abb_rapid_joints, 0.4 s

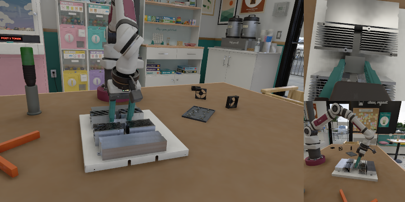R joints 13 55 77 -26 81 151, 397 -101 47, -34 3 -94, 9 100 0, 40. Camera 949 -277 298, -85 43 -30, 43 90 5
MoveAbsJ [12.8,54.8,76.6,-25.8,81.2,150.6], vmax, fine, tool0;
g_MoveTo 40.2;

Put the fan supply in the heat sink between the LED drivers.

MoveAbsJ [12.7,55.8,76.3,-25.5,80.2,151.1], vmax, fine, tool0;
g_MoveTo 0.5;
